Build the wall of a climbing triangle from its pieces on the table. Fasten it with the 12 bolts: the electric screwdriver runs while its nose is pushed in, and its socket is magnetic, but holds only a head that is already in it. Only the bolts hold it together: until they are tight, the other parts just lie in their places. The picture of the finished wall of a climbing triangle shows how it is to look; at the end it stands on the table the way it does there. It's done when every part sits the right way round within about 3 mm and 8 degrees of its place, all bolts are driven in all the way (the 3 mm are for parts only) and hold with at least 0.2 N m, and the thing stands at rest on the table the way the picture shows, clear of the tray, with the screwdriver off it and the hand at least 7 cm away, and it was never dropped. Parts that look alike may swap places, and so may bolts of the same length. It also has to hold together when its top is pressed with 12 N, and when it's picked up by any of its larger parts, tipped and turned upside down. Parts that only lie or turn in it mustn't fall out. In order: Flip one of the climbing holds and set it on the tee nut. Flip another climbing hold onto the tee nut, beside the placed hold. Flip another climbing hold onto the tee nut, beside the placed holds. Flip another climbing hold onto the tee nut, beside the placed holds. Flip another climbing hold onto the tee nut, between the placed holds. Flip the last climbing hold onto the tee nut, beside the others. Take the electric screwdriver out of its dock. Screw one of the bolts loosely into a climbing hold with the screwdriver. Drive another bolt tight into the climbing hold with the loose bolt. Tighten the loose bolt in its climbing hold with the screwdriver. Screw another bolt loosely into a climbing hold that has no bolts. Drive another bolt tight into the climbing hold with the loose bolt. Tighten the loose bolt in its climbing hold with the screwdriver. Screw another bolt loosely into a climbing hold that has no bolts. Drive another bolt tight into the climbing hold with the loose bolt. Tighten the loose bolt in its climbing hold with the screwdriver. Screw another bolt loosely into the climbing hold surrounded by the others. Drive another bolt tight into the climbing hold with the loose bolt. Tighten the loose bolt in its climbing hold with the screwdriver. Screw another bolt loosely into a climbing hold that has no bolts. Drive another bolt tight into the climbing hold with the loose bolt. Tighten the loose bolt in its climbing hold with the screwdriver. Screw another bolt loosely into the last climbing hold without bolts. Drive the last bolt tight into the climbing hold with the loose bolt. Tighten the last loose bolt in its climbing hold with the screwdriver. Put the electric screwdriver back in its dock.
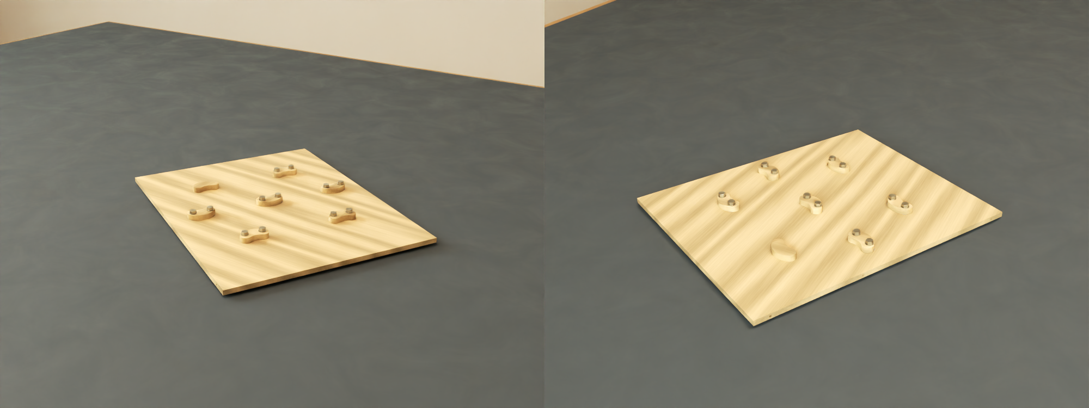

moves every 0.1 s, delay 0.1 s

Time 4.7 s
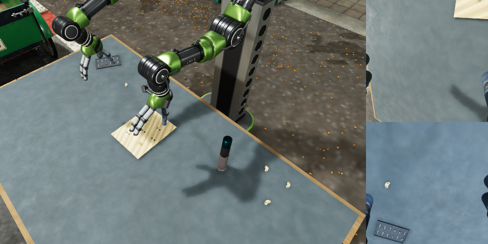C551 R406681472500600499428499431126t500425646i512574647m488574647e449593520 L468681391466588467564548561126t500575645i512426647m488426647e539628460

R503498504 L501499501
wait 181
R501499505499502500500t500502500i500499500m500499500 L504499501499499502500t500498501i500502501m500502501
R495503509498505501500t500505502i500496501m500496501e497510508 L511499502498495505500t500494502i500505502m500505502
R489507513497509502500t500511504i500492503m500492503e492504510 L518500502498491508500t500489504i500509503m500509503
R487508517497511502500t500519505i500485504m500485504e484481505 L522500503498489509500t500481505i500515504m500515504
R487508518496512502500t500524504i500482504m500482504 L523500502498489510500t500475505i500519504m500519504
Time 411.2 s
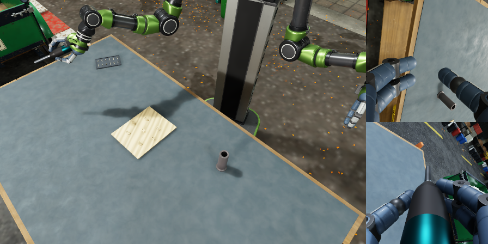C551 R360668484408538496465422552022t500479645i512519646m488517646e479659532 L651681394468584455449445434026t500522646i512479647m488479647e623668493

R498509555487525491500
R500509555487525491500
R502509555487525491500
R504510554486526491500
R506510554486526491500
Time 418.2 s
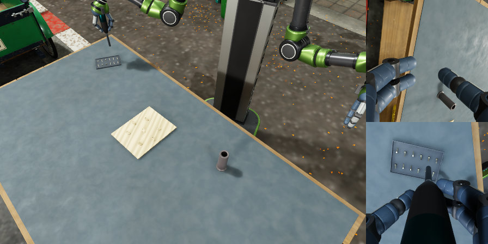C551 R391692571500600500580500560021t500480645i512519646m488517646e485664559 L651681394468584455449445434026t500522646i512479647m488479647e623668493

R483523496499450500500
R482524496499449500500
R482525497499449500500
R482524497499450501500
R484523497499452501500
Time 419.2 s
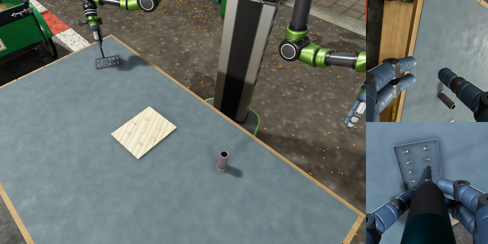C551 R378710568501600500478501598021t500480645i512519646m488517646e458648565 L651681394469584455449445434026t500522646i512479647m488479647e623668493

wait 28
Ri500482492
hold
hold
hold
hold
hold
hold
hold
hold
hold
hold
hold
hold
hold
Rm500483493
hold
hold
hold
hold
hold
hold
hold
hold
hold
hold
hold
hold
hold
hold
hold
hold
hold
hold
hold
R500498500
R497501500
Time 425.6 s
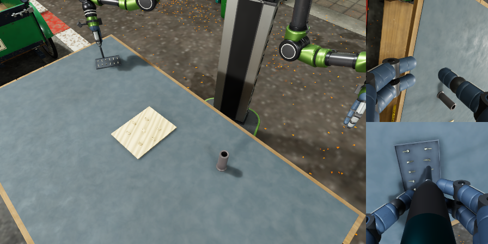C551 R378711568501600500475500597021t500480645i512519646m488517646e457647565 L651681394469584455449445434026t500522646i512479647m488479647e623668493

R494504500
R492507500
R492508500t500521492
R495506500
R497504500
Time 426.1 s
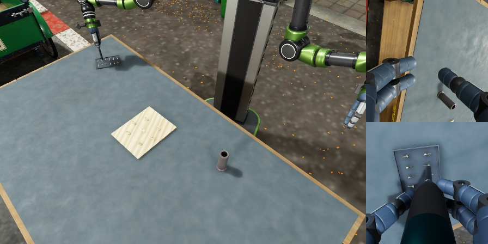C551 R376713568501600500475501597021t500480645i512519646m488517646e454644566 L651681394469584455449445434026t500522646i512479647m488479647e623668493

hold
hold
hold
hold
hold
hold
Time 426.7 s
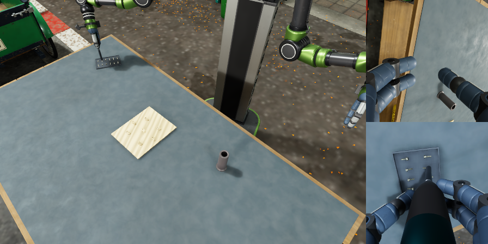C551 R375714568501600500475500597021t500480645i512519646m488517646e452642566 L651681394469584455449445434026t500522646i512479647m488479647e623668493

hold
hold
hold
hold
R501499500500501501500
R501499497500504501500
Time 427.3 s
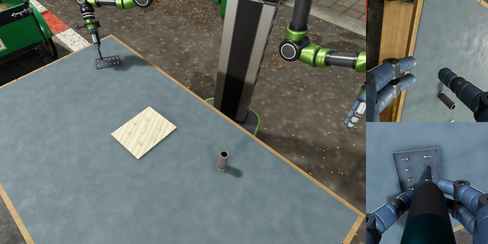C551 R375714568501600500475500597021t500480645i512519646m488517646e452642566 L651681394469584455449445434026t500522646i512479647m488479647e623668493

R501499494500509501500
R501500490500515500500
R502500487500519500500
R502500485499521500500
R502500484499522500500
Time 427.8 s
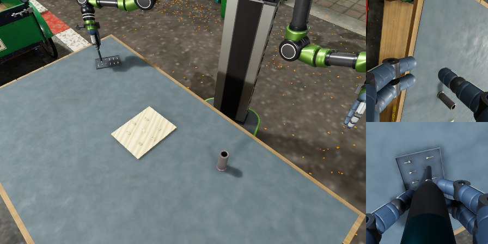C551 R375714565500600500487500599021t500480645i512519646m488517646e455646564 L651681394469584455449445434026t500522646i512479647m488479647e623668493

R502500484499523500500
R502500484500523500500
R502500484500523500500
R501500484500523501500
R501500484499523501500
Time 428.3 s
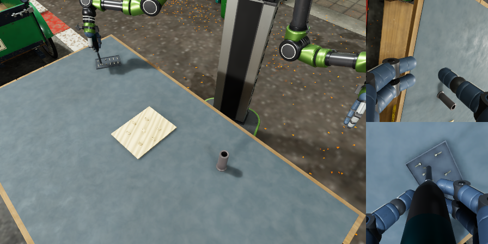C551 R375714559501600500517500598021t500480645i512519646m488517646e462651561 L651681394469584455449445434026t500522646i512479647m488479647e623668493

R500501485499523501500
R500500485499522500500
R499500487500519500500
R498500489500513500500
R496499493
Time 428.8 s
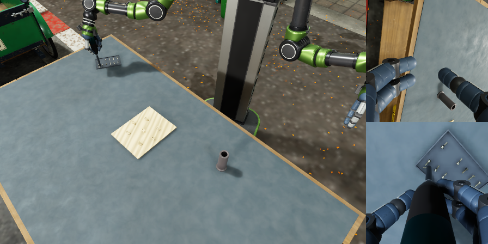C551 R375714553500600500546500589021t500480645i512519646m488517646e468656558 L651681394469584455449445434026t500522646i512479647m488479647e623668493

R497497496
R497495497
R498492498
R501491499500498502500
R506491499501494505500
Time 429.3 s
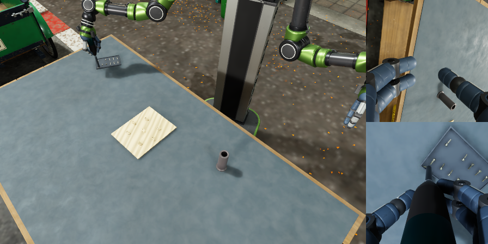C551 R373714551501600500551500586021t500480645i512519646m488517646e468656556 L651681394469584455449445434026t500522646i512479647m488479647e623668493

R513493498503487510500
R520494497506479515500
R526495497509471520500
R531498499511465525500
R534501501513462527500
